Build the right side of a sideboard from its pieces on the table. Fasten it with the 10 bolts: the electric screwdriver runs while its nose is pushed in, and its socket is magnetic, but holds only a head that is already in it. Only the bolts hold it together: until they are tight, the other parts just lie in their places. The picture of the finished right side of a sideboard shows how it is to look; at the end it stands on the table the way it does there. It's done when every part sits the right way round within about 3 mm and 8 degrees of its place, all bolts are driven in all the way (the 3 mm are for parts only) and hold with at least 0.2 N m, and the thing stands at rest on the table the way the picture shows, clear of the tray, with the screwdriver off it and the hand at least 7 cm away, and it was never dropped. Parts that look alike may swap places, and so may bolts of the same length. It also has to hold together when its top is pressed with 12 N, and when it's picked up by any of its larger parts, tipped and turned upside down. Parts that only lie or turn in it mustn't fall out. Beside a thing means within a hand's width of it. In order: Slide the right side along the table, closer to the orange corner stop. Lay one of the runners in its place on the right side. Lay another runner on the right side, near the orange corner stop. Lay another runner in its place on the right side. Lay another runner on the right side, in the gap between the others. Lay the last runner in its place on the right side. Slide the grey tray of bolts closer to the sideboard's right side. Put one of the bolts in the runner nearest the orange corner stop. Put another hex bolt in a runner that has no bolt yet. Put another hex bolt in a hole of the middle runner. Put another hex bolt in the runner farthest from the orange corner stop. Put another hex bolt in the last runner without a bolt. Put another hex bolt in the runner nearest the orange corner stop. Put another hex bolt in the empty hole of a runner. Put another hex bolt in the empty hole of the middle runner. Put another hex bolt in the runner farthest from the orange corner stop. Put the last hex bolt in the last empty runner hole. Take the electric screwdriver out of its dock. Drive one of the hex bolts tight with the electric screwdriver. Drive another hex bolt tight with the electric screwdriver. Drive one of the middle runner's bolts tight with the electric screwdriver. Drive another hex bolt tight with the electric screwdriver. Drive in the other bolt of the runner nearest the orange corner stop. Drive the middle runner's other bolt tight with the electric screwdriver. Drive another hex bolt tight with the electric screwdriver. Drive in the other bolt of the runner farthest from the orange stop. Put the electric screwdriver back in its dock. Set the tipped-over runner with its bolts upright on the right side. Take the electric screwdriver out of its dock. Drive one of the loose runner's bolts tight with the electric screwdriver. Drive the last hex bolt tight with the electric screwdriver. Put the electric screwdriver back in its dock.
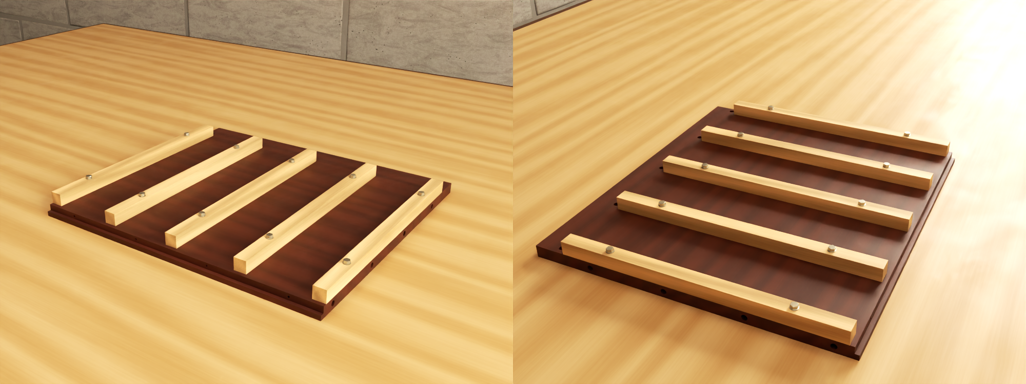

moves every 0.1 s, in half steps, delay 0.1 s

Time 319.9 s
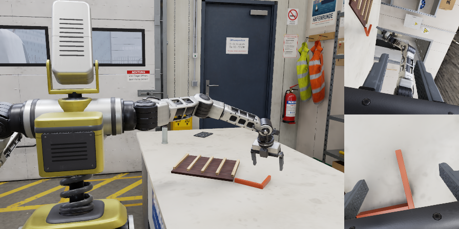C511 R614621556522593531582500443110e533547536 L393570552598500522500400500040e332606479

R500500500
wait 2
B502500500
B506500500
B511500500
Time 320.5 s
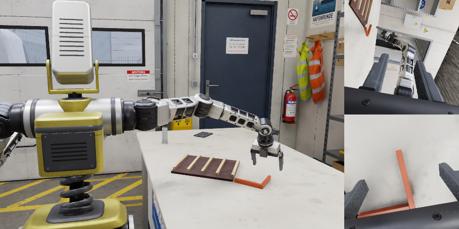C511 R614621557522593531582500443110e533547536 L393569553598500522500400500040e331606479

B516500500
B521500500
B526500500
B531500500
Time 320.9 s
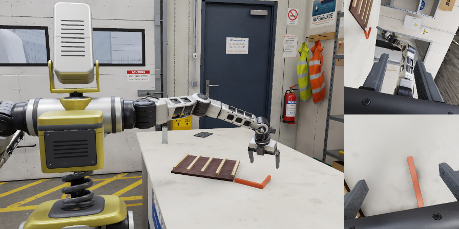C511 R612621563522593531582500443110e532547543 L391569559598500522500400500040e330606485

B535500500
B540500499
B544500499
B548500500
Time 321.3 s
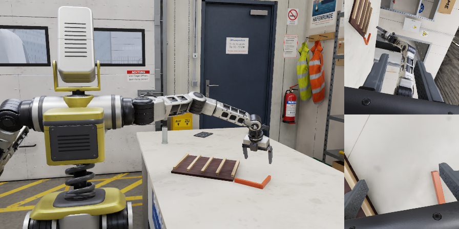C511 R608621580522593531582500442110e528547558 L388569577598500522500400500040e327606501

B551500500
B555500500
B558500500
B561500500
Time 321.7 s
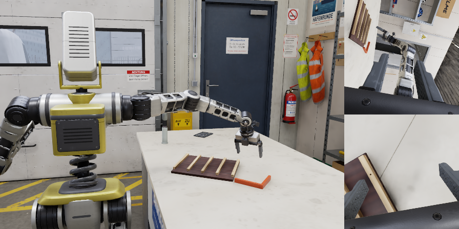C511 R603621603522593531582500442110e524547580 L382569600598500522500400500040e322606523

B564500499
R501500498 B566500499
B568500500
R500500500 B569500500
